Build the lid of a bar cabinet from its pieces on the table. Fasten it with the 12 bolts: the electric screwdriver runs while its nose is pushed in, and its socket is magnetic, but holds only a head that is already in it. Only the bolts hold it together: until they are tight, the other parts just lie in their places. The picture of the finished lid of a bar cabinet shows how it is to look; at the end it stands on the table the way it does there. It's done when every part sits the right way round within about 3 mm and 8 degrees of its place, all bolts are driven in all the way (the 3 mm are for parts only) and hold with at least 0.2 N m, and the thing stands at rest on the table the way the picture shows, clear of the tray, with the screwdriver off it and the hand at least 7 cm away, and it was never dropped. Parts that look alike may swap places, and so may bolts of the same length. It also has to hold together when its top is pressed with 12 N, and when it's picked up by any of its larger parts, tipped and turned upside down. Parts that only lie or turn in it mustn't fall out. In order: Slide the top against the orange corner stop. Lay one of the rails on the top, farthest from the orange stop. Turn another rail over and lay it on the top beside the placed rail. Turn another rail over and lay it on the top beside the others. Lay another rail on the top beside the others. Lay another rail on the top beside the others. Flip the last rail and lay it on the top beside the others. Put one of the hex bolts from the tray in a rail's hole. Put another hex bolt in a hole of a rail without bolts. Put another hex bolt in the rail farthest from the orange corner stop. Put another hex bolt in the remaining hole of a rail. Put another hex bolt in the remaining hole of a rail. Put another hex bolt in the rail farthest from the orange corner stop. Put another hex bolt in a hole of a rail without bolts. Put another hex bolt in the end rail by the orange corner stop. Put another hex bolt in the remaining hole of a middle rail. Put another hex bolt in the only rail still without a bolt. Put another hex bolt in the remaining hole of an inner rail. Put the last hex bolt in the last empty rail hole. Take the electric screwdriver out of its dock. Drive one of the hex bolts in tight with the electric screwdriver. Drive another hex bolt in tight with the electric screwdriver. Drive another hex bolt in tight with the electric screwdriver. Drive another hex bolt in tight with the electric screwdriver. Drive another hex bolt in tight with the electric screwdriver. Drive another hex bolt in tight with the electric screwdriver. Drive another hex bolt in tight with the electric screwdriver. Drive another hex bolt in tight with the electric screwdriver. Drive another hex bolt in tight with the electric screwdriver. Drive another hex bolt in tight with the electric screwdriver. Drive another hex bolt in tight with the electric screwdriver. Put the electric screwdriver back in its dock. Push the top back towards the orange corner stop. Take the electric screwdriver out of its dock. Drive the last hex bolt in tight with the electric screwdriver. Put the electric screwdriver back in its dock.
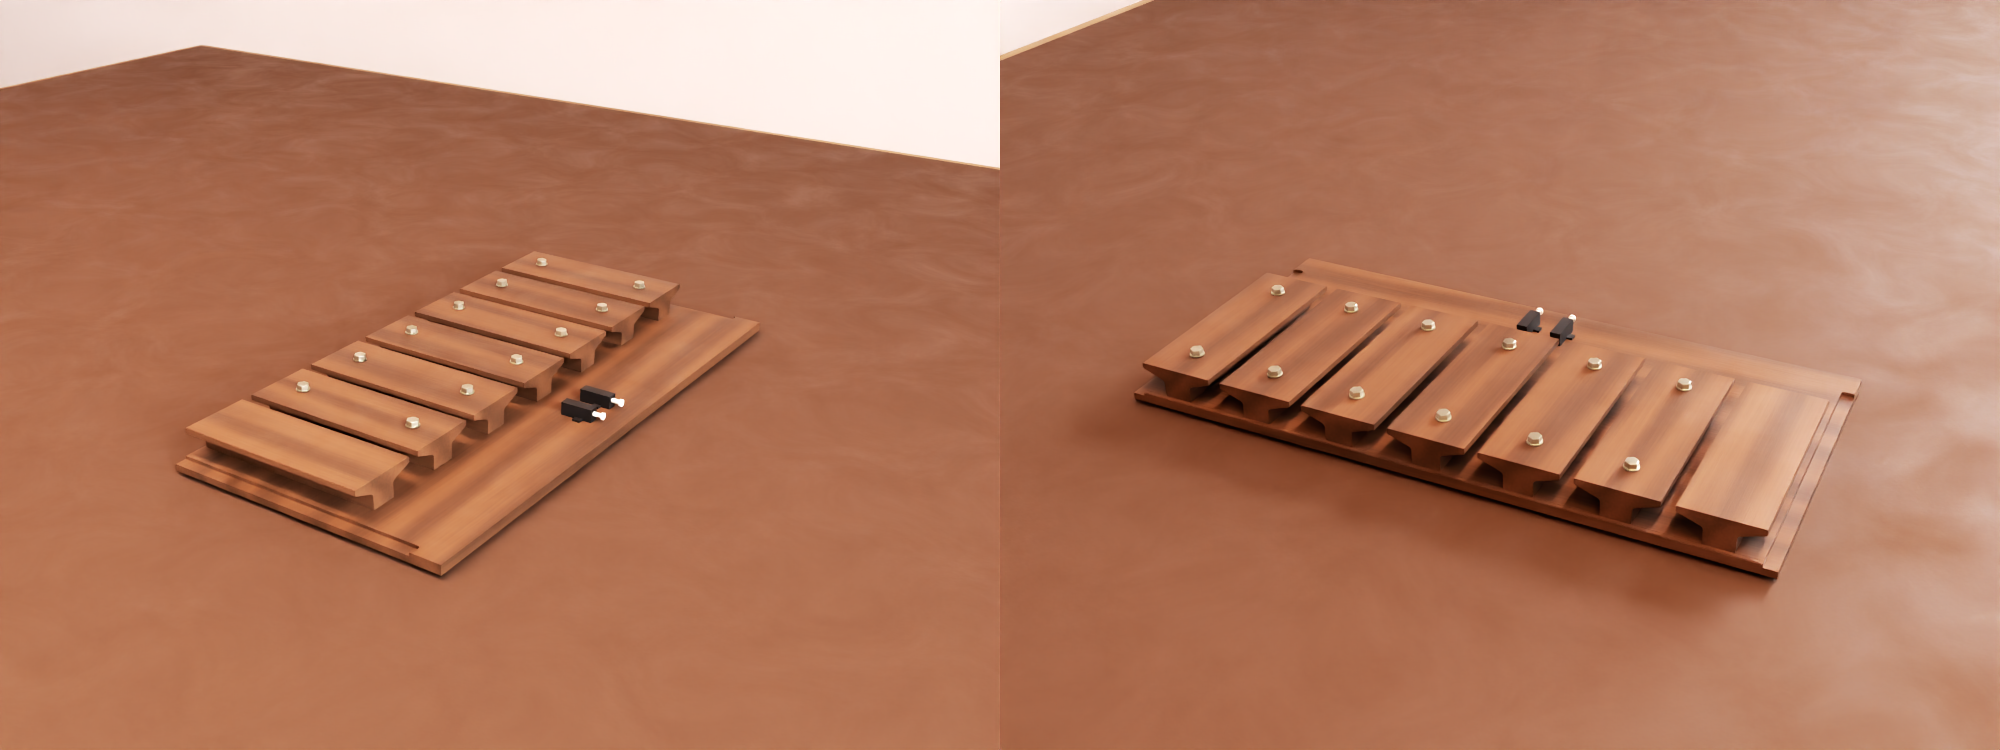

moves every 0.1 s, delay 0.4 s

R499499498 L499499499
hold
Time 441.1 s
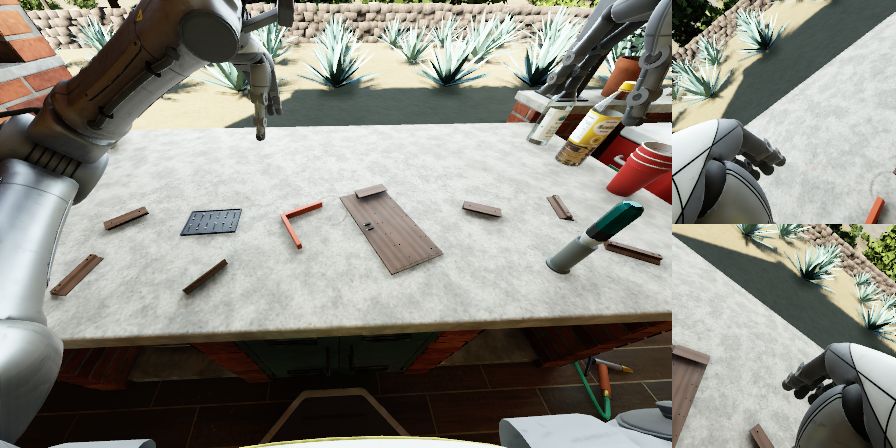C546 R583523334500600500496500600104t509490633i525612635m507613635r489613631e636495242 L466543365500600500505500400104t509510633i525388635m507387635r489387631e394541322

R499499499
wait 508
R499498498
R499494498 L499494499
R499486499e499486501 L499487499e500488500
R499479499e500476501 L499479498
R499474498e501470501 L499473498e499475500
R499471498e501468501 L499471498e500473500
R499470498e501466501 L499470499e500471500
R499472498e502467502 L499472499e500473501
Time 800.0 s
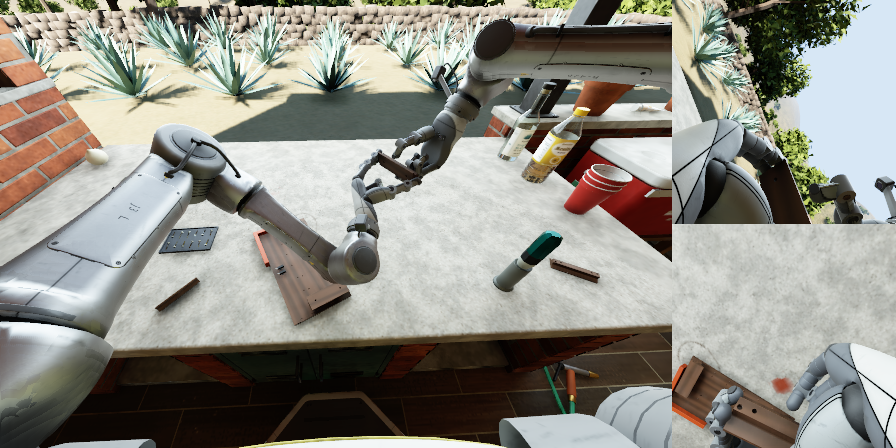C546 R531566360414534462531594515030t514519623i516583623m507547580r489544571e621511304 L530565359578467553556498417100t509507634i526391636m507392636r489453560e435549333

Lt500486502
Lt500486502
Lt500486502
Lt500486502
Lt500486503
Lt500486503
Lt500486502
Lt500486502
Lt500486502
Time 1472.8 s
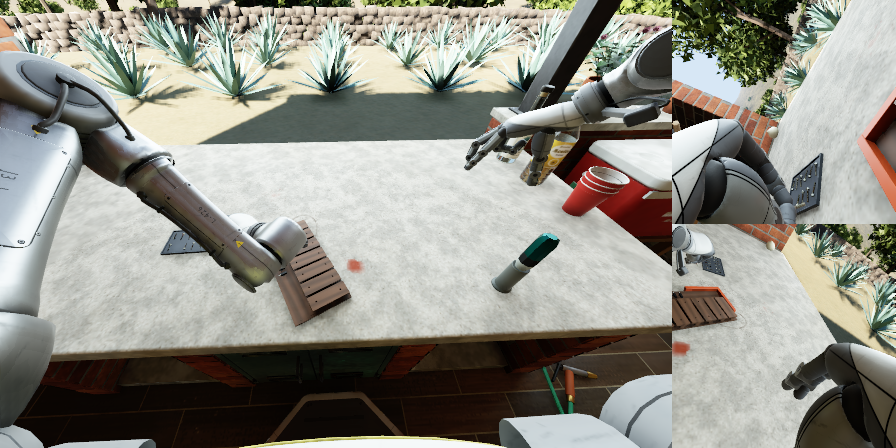C546 R587567356500600500421500562104t509490633i526612635m507612636r489543571e643509263 L432616344438578499546536419000t519456622i520444623m507454575r489456567e411525326

L527501490492514508500t499499499e548492496
L527502490493514509500t499498499
L527503490493514509500t499498499e536502496
L527504491492514508500t499498499
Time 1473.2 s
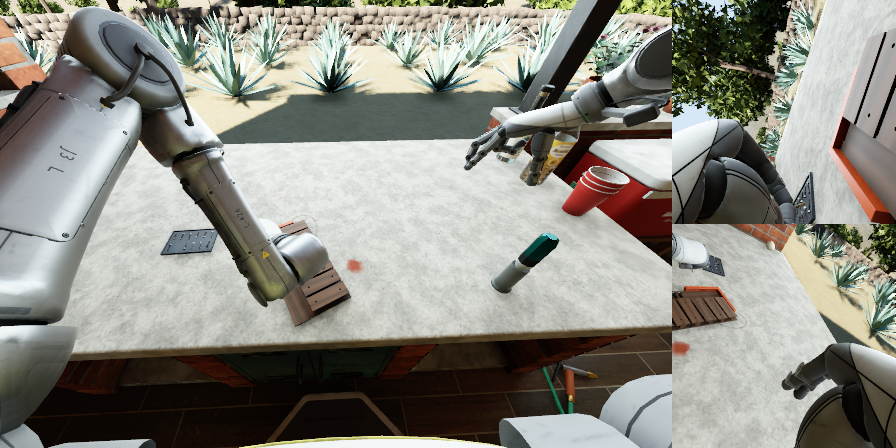C546 R587567356500600500421500562104t509490633i526612635m507612636r489543571e642509263 L444616341428569505523531408000t519456622i520444624m507454575r489456567e435517329

L526505491492514508500t499498499
L526505491493514508500t499498499
L526505491493514508500t499498499
L525505491493513508500t499498499
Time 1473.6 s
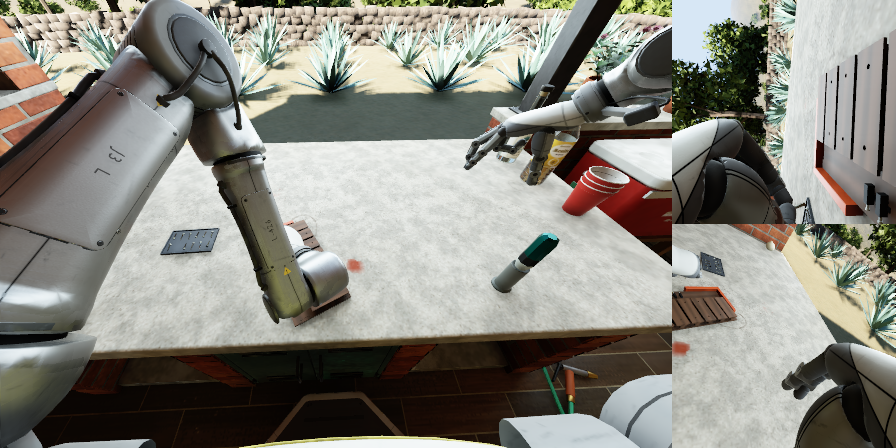C546 R587566356500600500421500562104t509490633i526612635m507612636r489543571e642509263 L456616337421560514498522402000t519456622i520444623m507454575r489456567e454515327

L520508492494511507500t499498499
L514513494496508504500t499498499
L508513497498505502500t499498500
L502509498t499498500e500512503
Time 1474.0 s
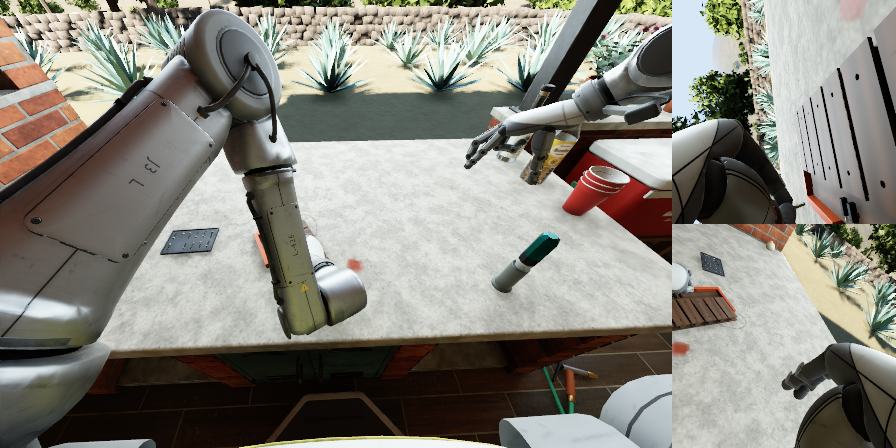C546 R587566356500600500421500562104t509490633i526612635m507612636r489543571e642509263 L468618334418551525476508403000t519456622i520444623m507454575r489456567e466517325

L499505499t499498499
L498503499t499499499
L499502499t499499499
L500502499t499499499
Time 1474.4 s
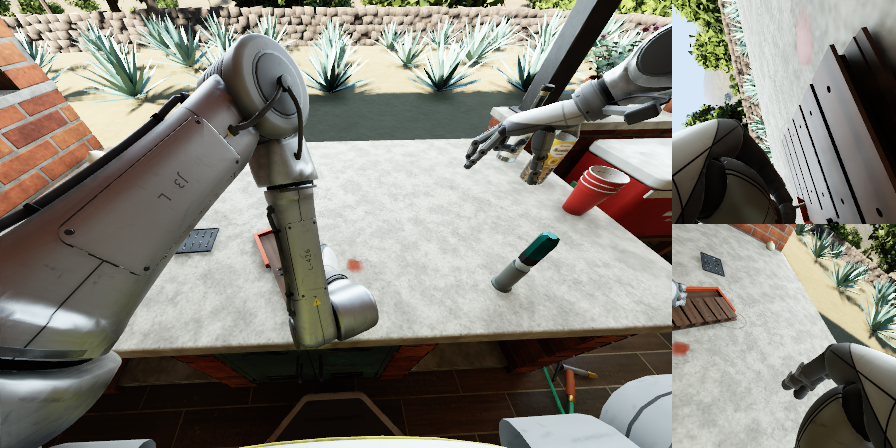C546 R587566356500600500421500562104t509490633i526612635m507612636r489543571e642509263 L475623332418547532463500407000t519456622i520444623m507454575r489456567e473522324

Lt499498499
L499500499t499498499
L499500499t499498500
Lt499498500
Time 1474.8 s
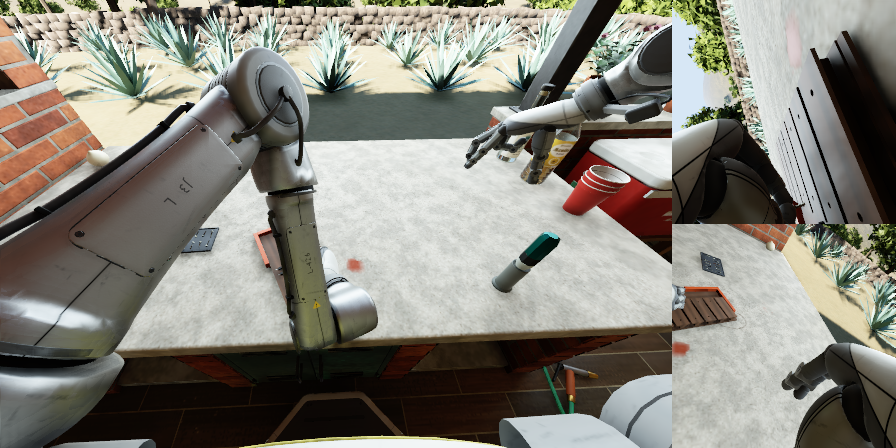C546 R587566356500600500421500561104t509490633i526612635m507612636r489543571e642509263 L475625332418547533463500407000t519456622i520444623m507454575r489456567e473524325

Lt499498499
Lt499499499
Lt499499499
Lt499498499
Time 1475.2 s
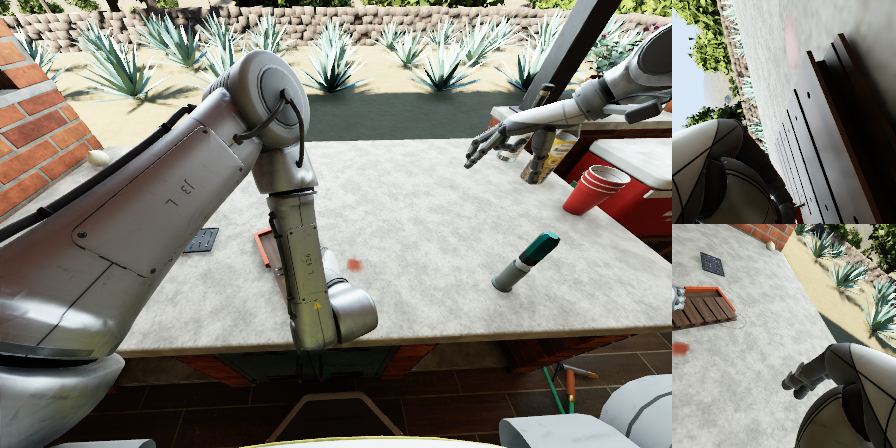C546 R587566356500600500421500562104t509490633i526612635m507612636r489543571e642509263 L475625332418547533463500407000t519456622i520444623m507454575r489456567e473525325

Lt499498499
Lt499498499
Lt499498499
Lt499498499
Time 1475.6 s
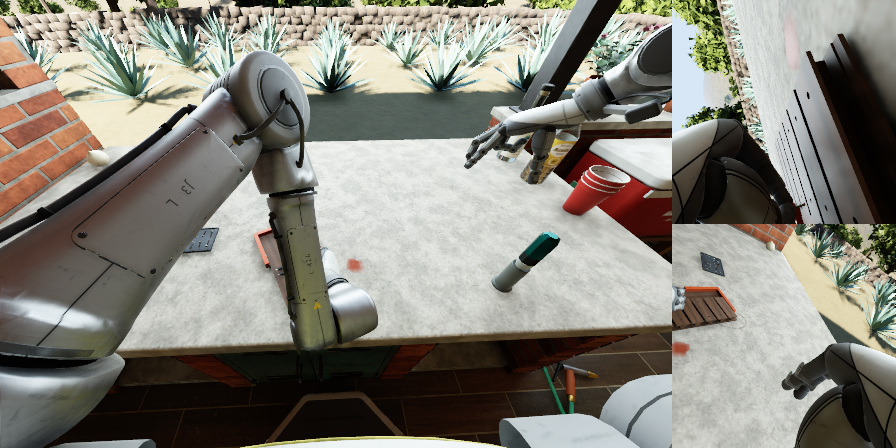C546 R587566356500600500421500562104t509490633i526612635m507612636r489543571e642509263 L475625332418547533463500407000t519456622i520444623m507454575r489456567e473525325

Lt499498499
Lt499498499
Lt499498499
Lt499498499
Lt499498499
Lt499498499
Lt499498499
Lt499498499
Lt499498499
Lt499498499
Lt499498499
Lt499498499
Lt499498499
Lt499498499
Lt499498499
Lt499498499
Lt499498499
Lt499498499
Lt499498499
Lt499498500
Lt499498500
Lt499498499
Lt499499499
Lt499499499
Lt499499499
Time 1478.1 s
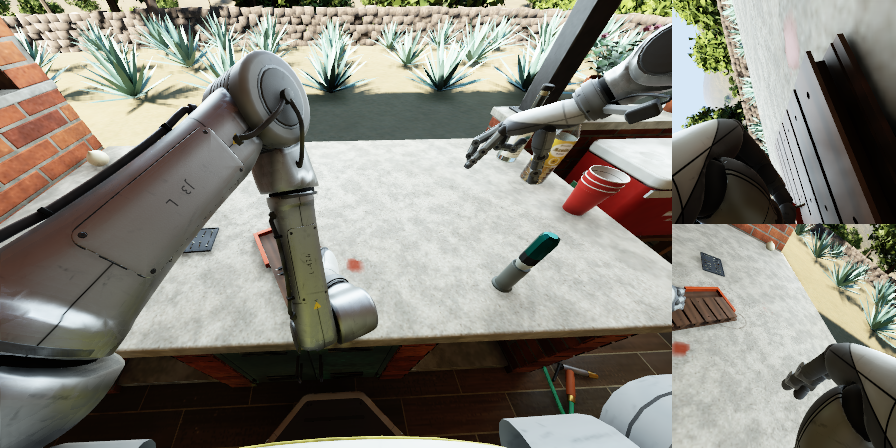C546 R587566356500600500421500562104t509490633i526612635m507612636r489543571e642509263 L475625332418547533463500407000t519456622i520444623m507454575r489456567e473525325

Lt499498499
Lt499498499
Lt499498500
Lt499498500
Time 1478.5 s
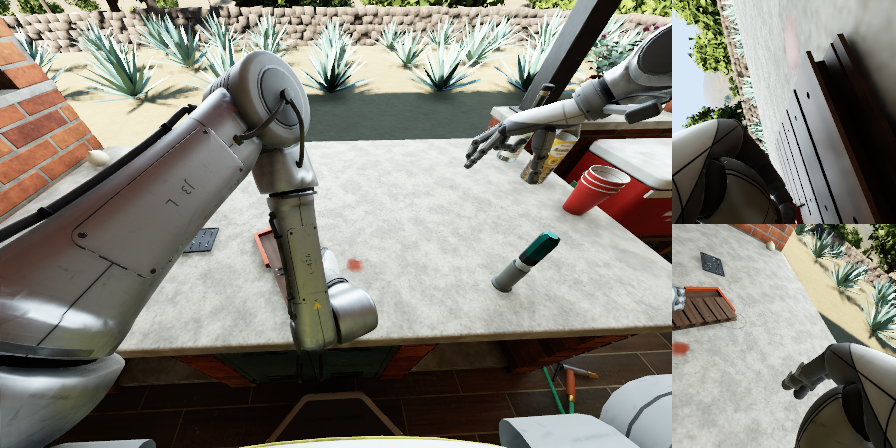C546 R587566356500600500421500562104t509490633i526612635m507612636r489543571e642509263 L475625332418547533463500407000t519456622i520444623m507454575r489456567e473525325

Lt499498499
Lt499499499
Lt499499499
Lt499498499
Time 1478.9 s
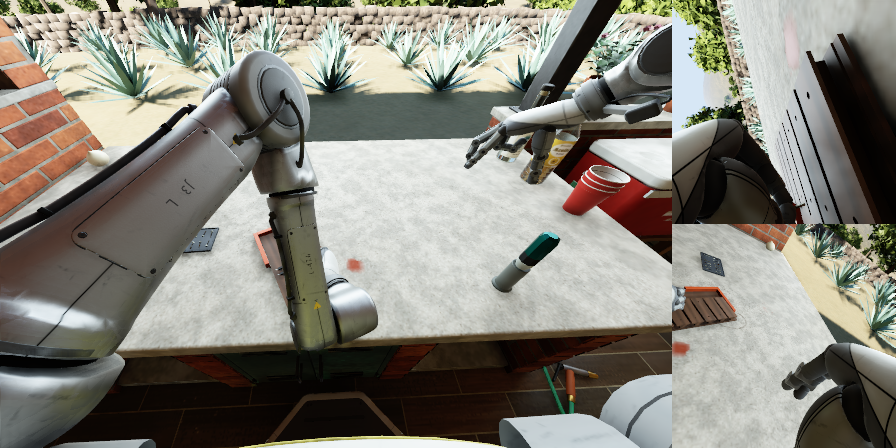C546 R587566356500600500421500562104t509490633i526612635m507612636r489543571e642509263 L475625332418547533463500407000t519456622i520444623m507454575r489456567e473525325

Lt499498499
Lt499498499
L499500499500500501500t499498499
L500500499499501502500t499498499
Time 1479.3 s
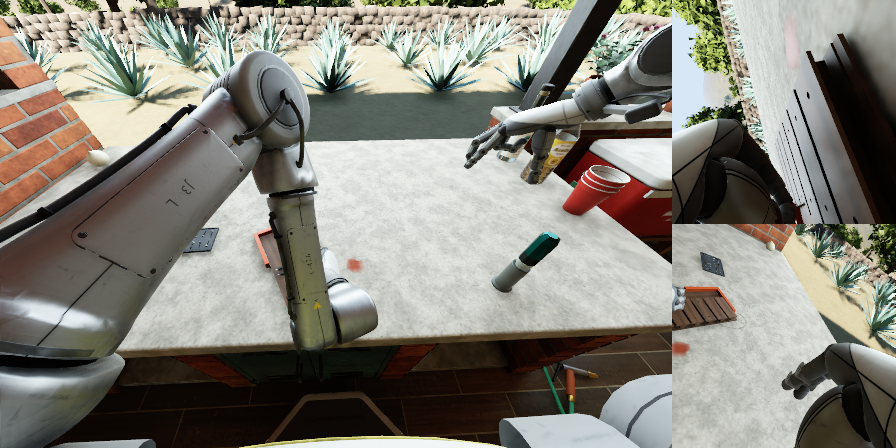C546 R587566356500600500421500562104t509490633i526612635m507612636r489543571e642509263 L475625332418547533463500407000t519456622i520444623m507454575r489456567e473525325

L500501499499502504500t499498499
L501502499500502506500t499498499
L501502499500503507500t499498500
L501502499500502505500t499498500
L500502499500501503500t499498499
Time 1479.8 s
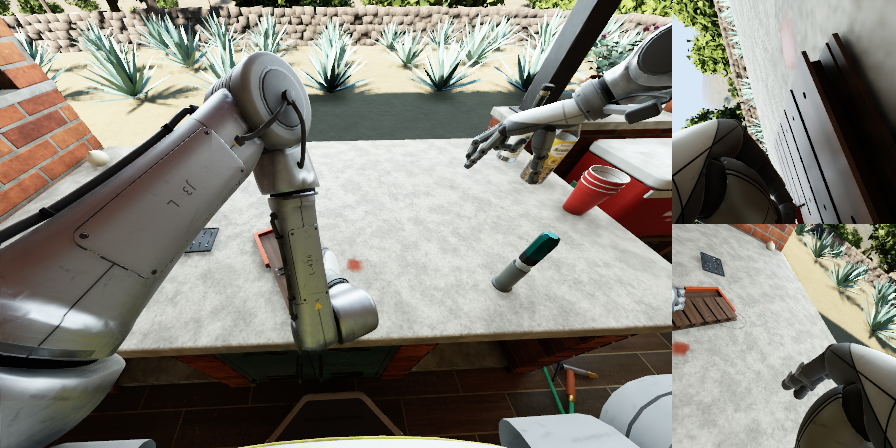C546 R587566356500600500421500562104t509490633i526612635m507612636r489543571e642509263 L475625332417545533462498408000t519456622i520444623m507454575r489456567e473525325

L499502499t499499499
Lt499499499
L499501500t499499499
Lt499498499
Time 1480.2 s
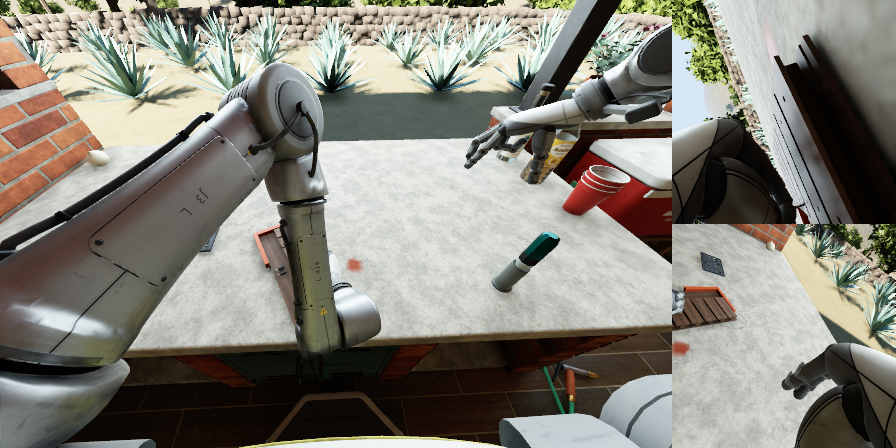C546 R587566356500600500421500562104t509490633i526612635m507612636r489543571e642509263 L475626332415538536460495409000t519456623i520444624m507454575r489456567e477527324

Lt499498499
Lt499498500
L499500499t499498500
Lt499498499
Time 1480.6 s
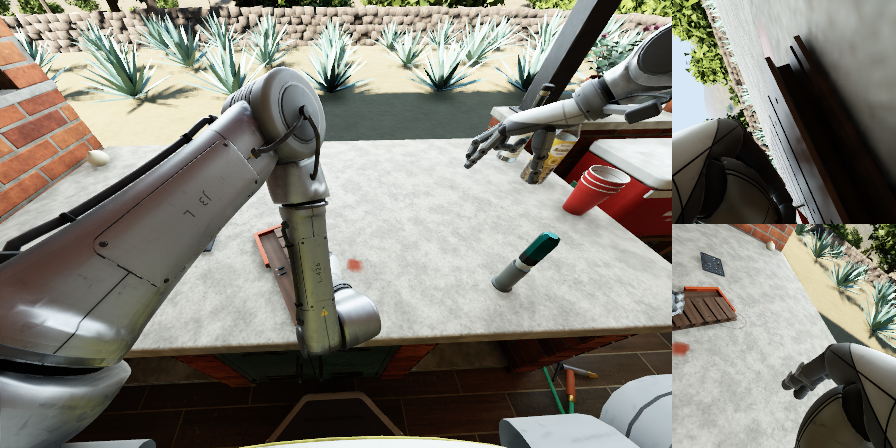C546 R587566356500600500421500561104t509490633i526612635m507612636r489543571e642509263 L475627332414537536459494409000t519457622i520444623m507454575r489456567e478528324

L499501499t499499499
Lt499499499
Lt499498499
Lt499498499
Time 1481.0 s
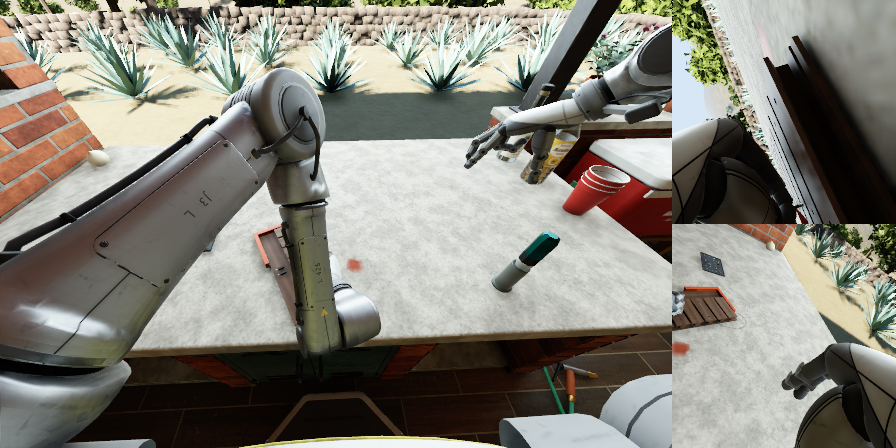C546 R587566356500600500421500561104t509490633i526612635m507612636r489543571e642509263 L475627332414537536459494409000t519456623i520444623m507454575r489456567e478528324

Lt499498499
Lt499498499
Lt499498499
Lt499498499
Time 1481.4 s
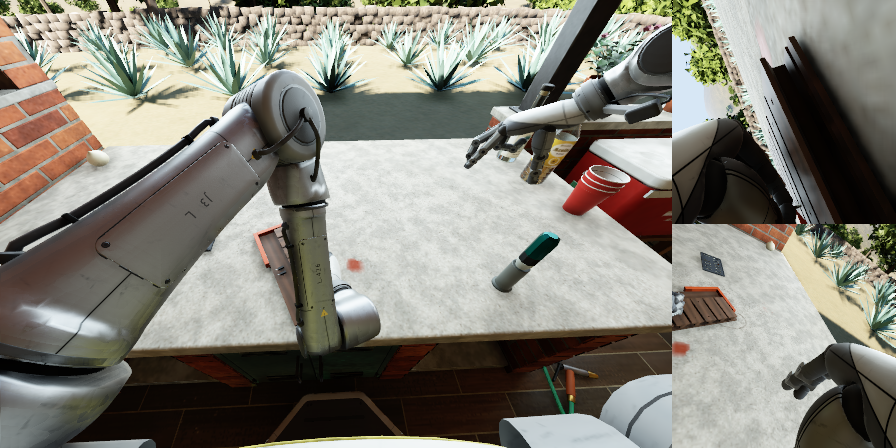C546 R587566356500600500421500562104t509490633i526612635m507612636r489543571e642509263 L475628332414537536459494409000t519456622i520444623m507454575r489456567e478529324

Lt499499500
L500500499t499499500m500499501r500500501
L500501499
L499501499
L499501499i500501500
hold
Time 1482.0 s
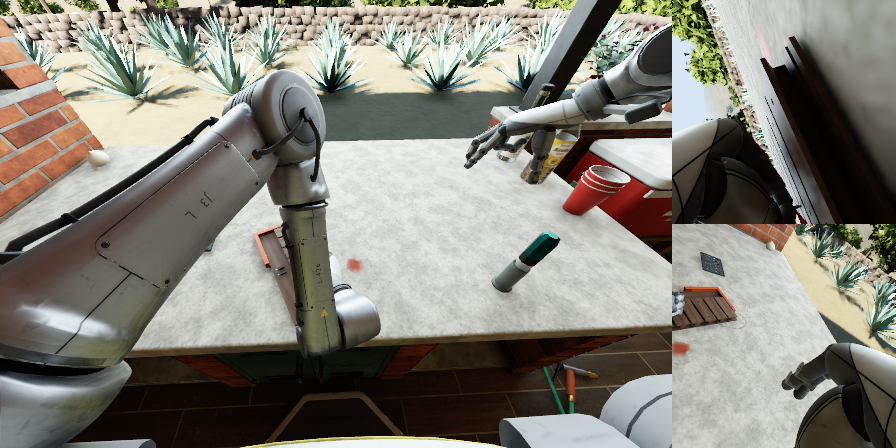C546 R587566356500600500421500562104t509490633i526612635m507612636r489543571e642509263 L475628332414537536459494409000t519456622i520444623m507454575r489456567e478529324

Lt500501500i500499500
hold
Lt500502500
Lt499504500i499495500m500500501r500500501
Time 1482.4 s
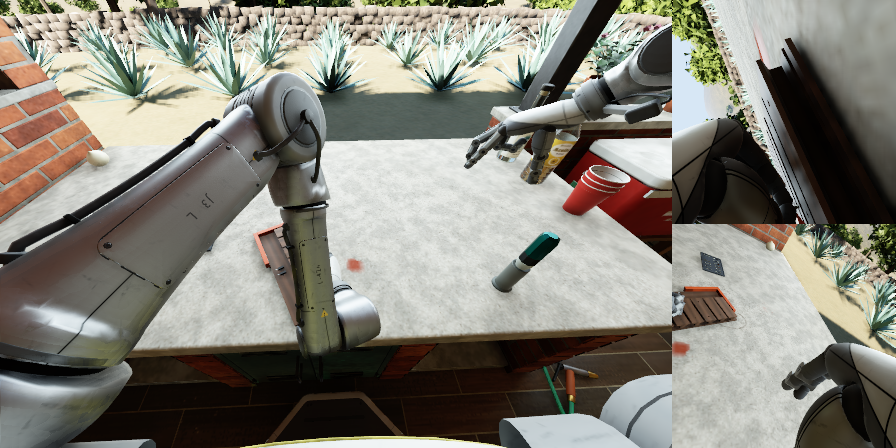C546 R587566356500600500421500562104t509490633i526612635m507612636r489543571e642509263 L475628332414537536459494409000t518456622i520444624m507453576r489456568e478529324

Lt499506500i499493500m500500502r500501502
Lt499504500m500500502r500501502
Lm500500502r500500502
Lm500500502
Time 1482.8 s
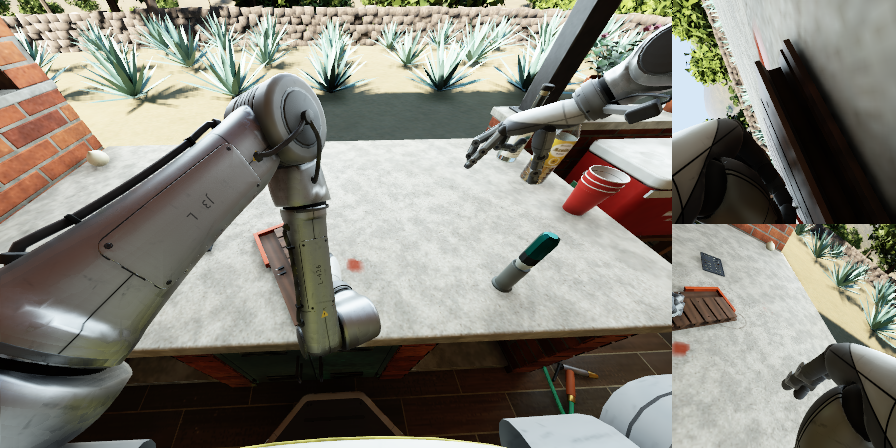C546 R587566356500600500421500562104t509490633i526612635m507612636r489543571e642509263 L476628332414537536459494409000t518457622i520444624m507453576r489456568e478529324

Li500499500r500500501
hold
hold
hold
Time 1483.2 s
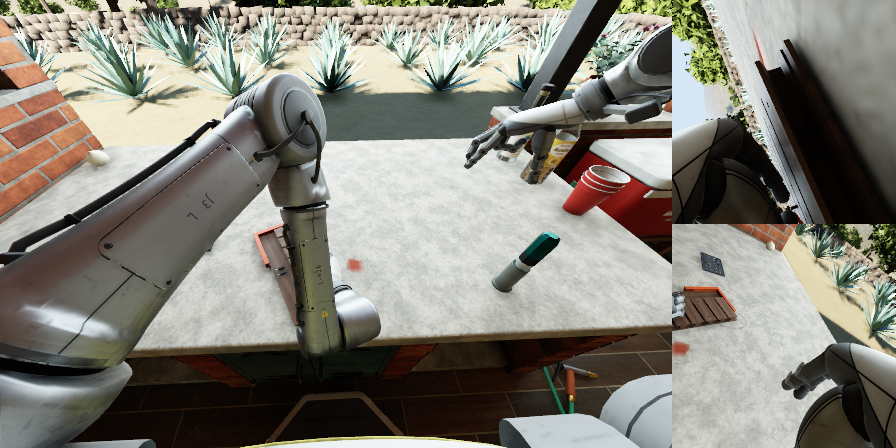C546 R587566356500600500421500562104t509490633i526612635m507612636r489543571e642509263 L476628332414537536459494409002t517463623i519437624m507453579r489456571e478529324

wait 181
L500497498
L501493496
L500487495499499501500
L497482494497498501500t500499500
L492482497493497502500i500501500
L484486502489495504500i499500500
L478491507487493506500i500501500
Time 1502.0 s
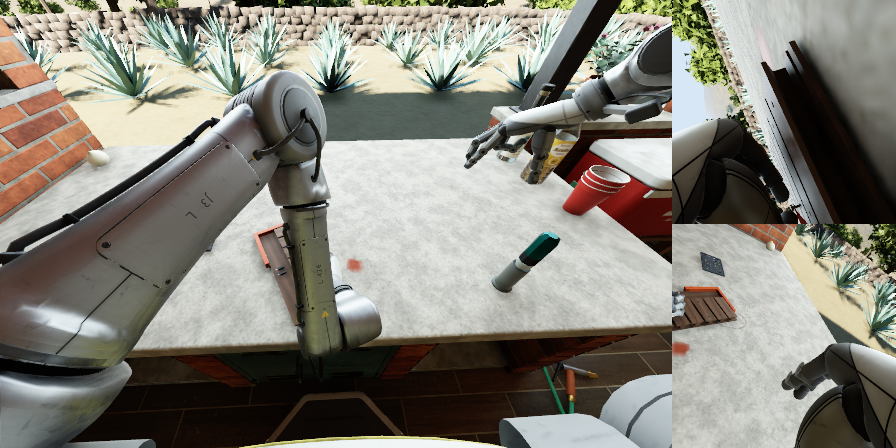C546 R587566356500600500421500562104t509490633i526612635m507612636r489543571e642509263 L476628332414537536459494409002t517463623i519436624m507453580r489457571e478528323

L475494509486493506500i500500501
L475494510485493505500i500501500
L475494510484493504500
L475495509483493504500
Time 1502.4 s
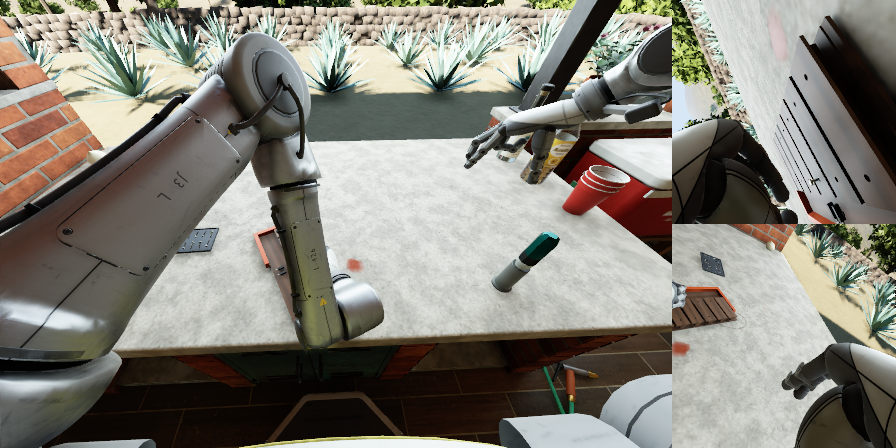C546 R587566356500600500421500561104t509490633i526612635m507612636r489543571e642509263 L472620331412537528464483408001t518462623i519436624m507453580r489457571e472520324

L475496508483493503500e472489502
L475496508484494502500t500499500
L476496509484495501500
L475497509483495499500
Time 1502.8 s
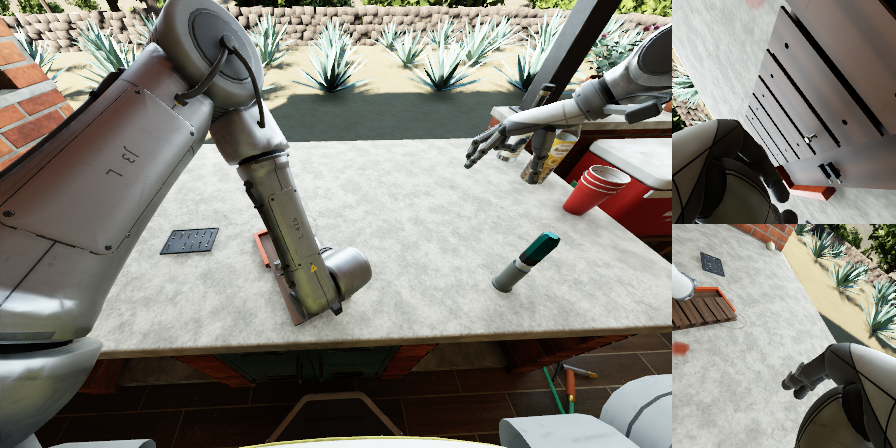C546 R587566356500600500421500562104t509490633i526612635m507612636r489543571e642509263 L461618334407534510476460412001t518462623i519437624m507453580r489457571e458513326

L474497509483496498500
L473498508483497497500
L474498508483497496500
L474498508483497495500
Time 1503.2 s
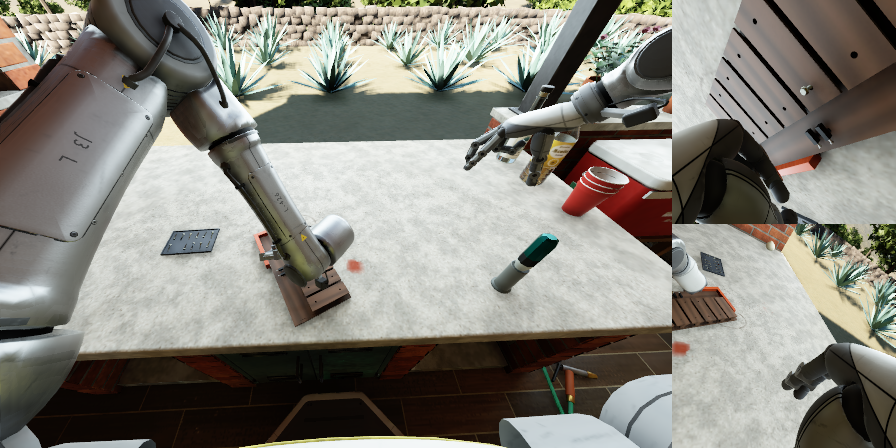C546 R587567356500600500421500562104t509490633i526612635m507612636r489543571e642509263 L451617337405531493485437423000t518461623i519437624m507453580r489457571e445510326

L473498508483498494500
L472498508484498492500
L473497509485499491500
L473498509486499490500
